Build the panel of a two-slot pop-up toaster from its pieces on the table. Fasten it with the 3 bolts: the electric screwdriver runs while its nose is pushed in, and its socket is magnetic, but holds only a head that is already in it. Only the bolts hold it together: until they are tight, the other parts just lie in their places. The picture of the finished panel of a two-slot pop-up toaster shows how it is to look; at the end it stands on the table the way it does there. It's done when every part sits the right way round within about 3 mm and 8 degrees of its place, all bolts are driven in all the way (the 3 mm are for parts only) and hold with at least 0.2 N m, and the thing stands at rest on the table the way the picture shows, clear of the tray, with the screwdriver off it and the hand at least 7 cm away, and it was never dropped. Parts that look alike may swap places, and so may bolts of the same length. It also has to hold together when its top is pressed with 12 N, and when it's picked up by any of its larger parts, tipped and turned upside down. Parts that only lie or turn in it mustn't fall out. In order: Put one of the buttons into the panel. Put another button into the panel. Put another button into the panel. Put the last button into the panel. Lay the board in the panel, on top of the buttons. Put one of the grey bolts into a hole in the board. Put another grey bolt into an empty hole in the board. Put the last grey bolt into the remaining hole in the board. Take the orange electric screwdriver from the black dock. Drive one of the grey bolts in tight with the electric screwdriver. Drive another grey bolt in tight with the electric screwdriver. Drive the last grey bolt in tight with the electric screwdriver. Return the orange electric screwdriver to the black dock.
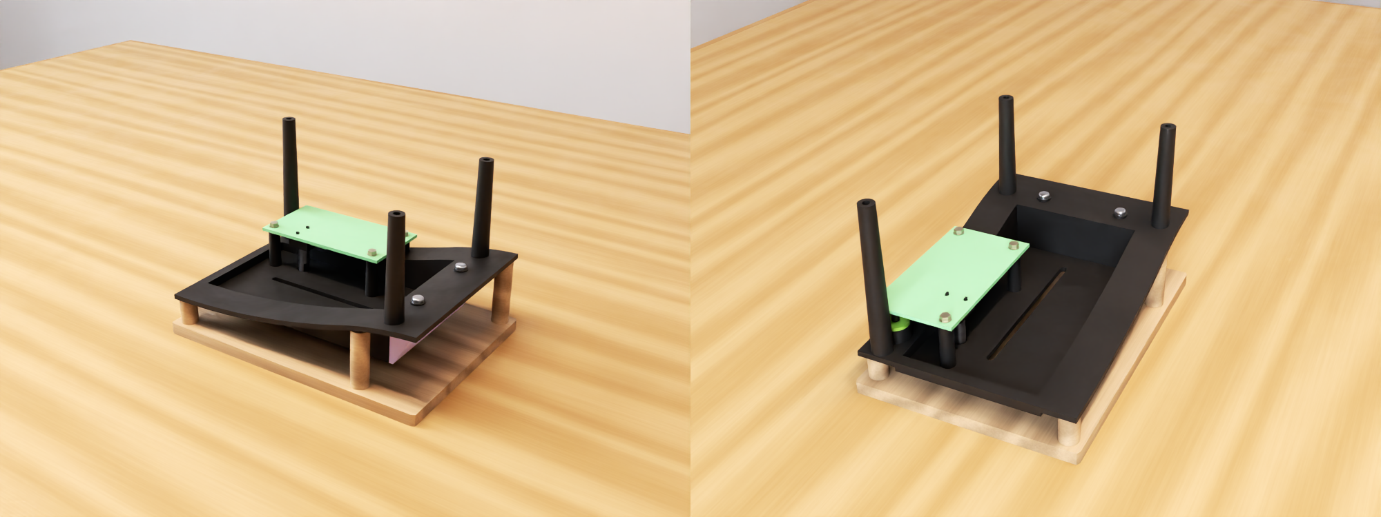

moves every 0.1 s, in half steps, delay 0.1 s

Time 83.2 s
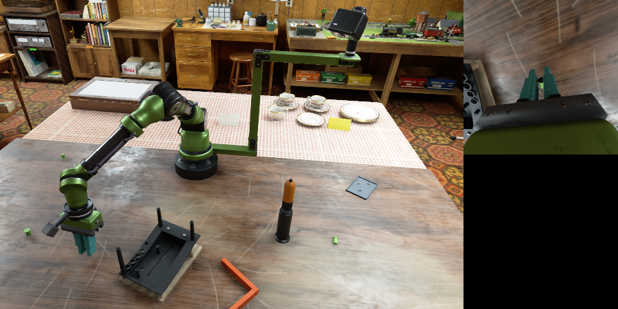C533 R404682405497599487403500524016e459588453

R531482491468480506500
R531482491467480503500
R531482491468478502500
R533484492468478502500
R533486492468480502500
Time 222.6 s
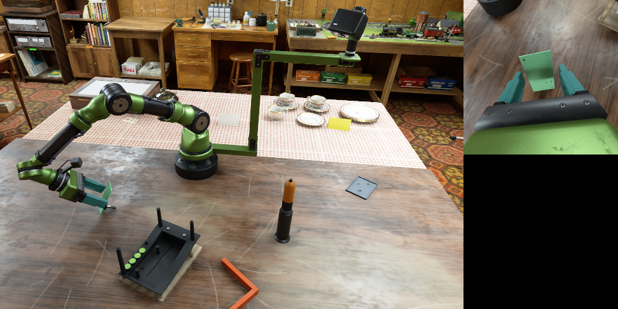C533 R401675455569567528538500407070e420596470

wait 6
R500500500500498500500
R501502503499498502500
R503504504
R502504505499500502500
R503504504
R505504503e509498491
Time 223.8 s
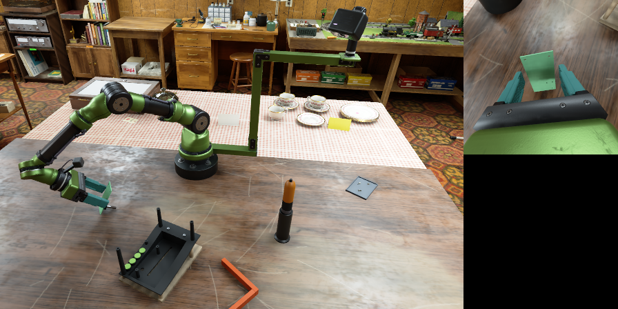C533 R401676456568568528539500408070e420595470

R504504502
hold
hold
R500500500499500502497
hold
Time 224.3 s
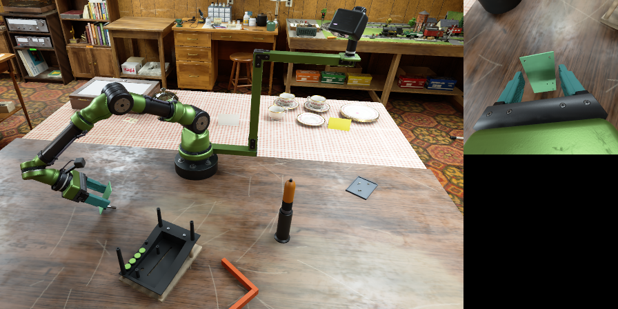C533 R402677456568568528539500408070e421595469

hold
hold
R500500500503500499497
hold
R501500498500500500497
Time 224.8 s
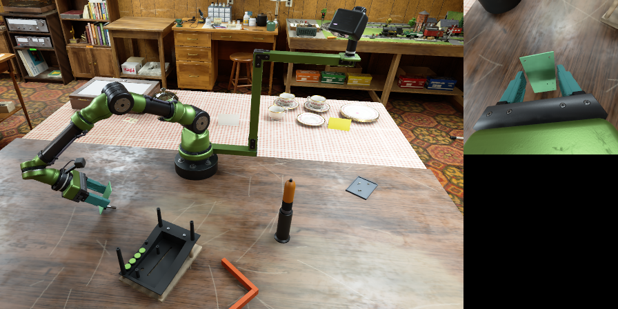C533 R402677456568568529539501408064e421595469

hold
R500500500500500500497
hold
R500500500500500500497
hold
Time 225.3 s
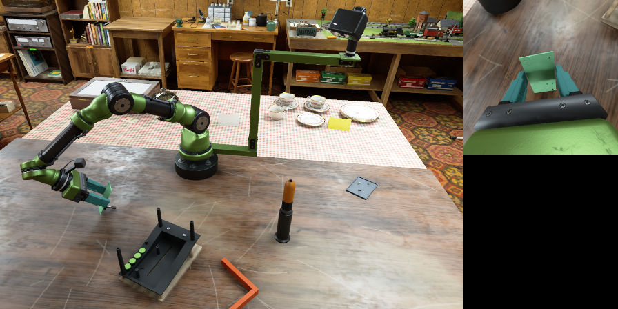C533 R402677456568568529539500408055e421595469

R500500500500500500497
hold
R500500500500500500497
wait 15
R500496500
R502488501
R511478488496494507500
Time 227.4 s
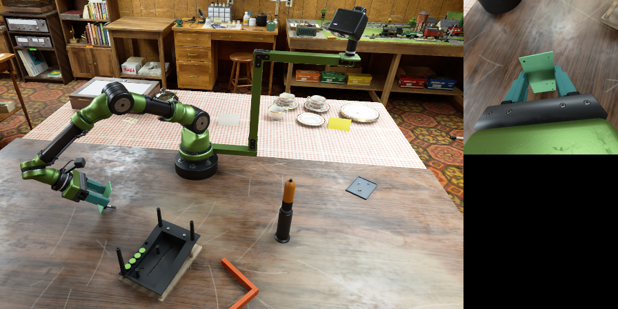C533 R402676456568568529539500408053e422595469

R523470469493488514500
R535470453489484521500
R541478447487482525500
R544484444486480527500
R546484445485480526500
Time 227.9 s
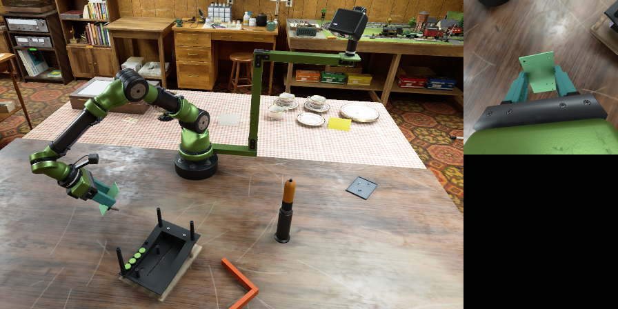C533 R410670446551580530550500414053e433584468

R547486443483480525500
R545488442481480524500
R545490442482480522500
R546490445482480522500
R544490444479480523500
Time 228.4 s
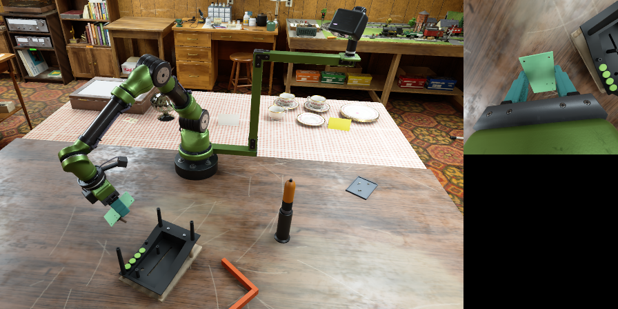C533 R423666431526594523566500425053e449574470

R542490443478480522500
R542492443477480520500
R541494445477478520500
R543496441477480520500
R547496439476480517500
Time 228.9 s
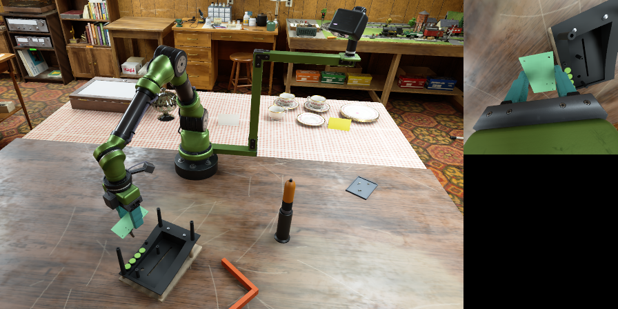C533 R435665416504600505579500439053e461569474

R548500441474480516500
R544506444474480516500
R532518451480484512500
R515532458487490507500
R504530471494496504500
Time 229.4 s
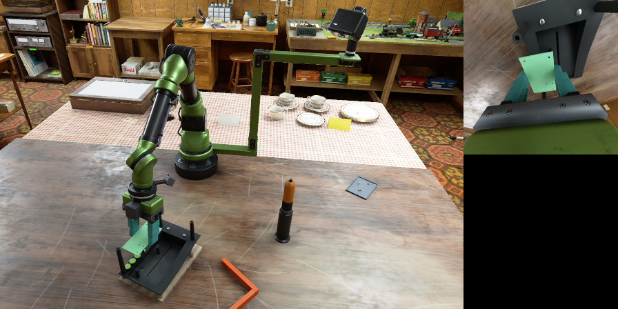C533 R445667402492598485588500453053e467567474

R498520481
R497510492
hold
hold
R500498500
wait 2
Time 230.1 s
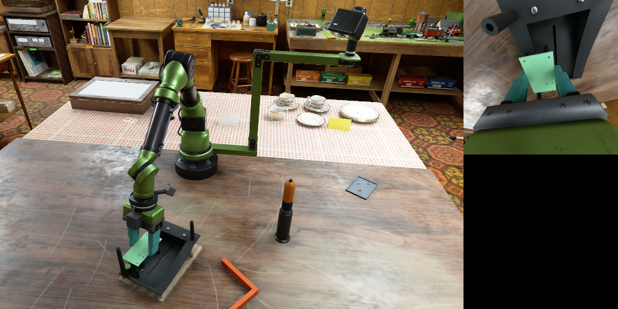C533 R445671398491598483589500453053e467570470

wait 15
R499502497
R497502496497498501500
R496502496
R497504496498500504500
R497504496499500502500
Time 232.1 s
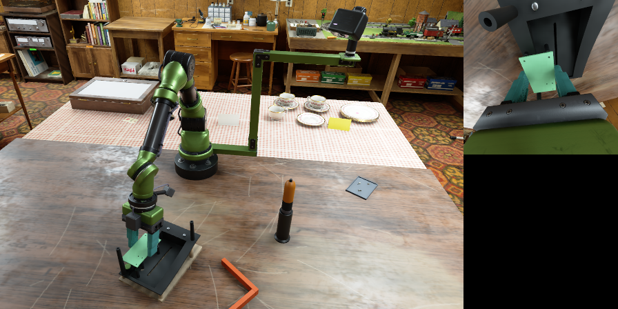C533 R444671398491598481589500454053e467570470

hold
R498502499
R500504500
R500504500
R500506500
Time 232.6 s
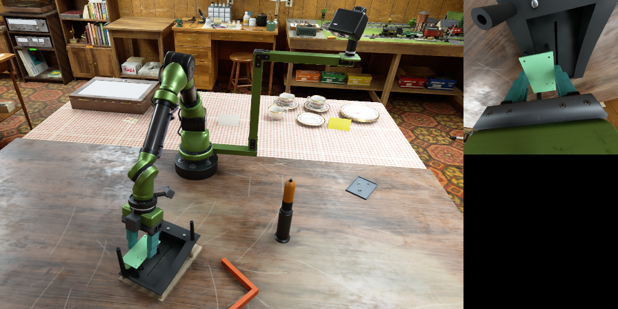C533 R444672397490598481589500454053e467571469

R500508500
R500508500
R499508502
R499508502
R498508499
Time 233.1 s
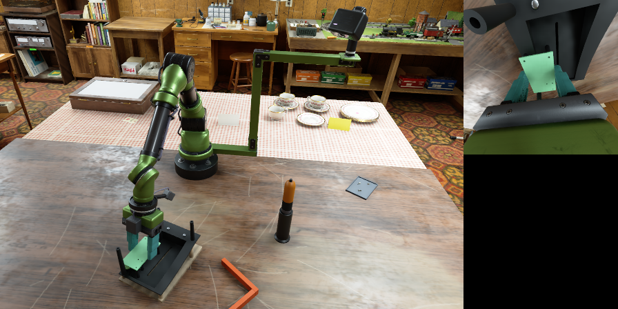C533 R444674397490598481589500454053e467571468

R498506499
hold
R500500500
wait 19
R498500499
hold
R501500498
hold
hold
hold
hold
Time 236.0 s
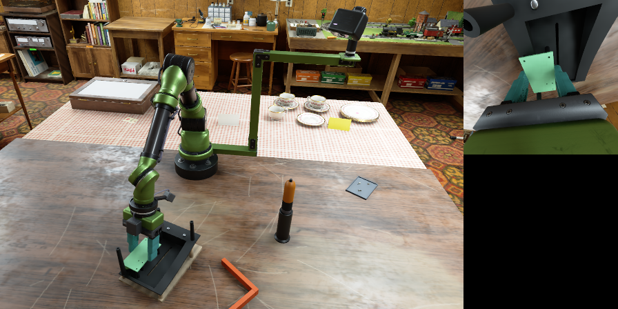C533 R444675397490598481589500454053e467572468

hold
hold
hold
hold
hold
hold
hold
hold
hold
hold
hold
hold
hold
hold
R500502500
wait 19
R500500500500500500509
hold
hold
hold
hold
hold
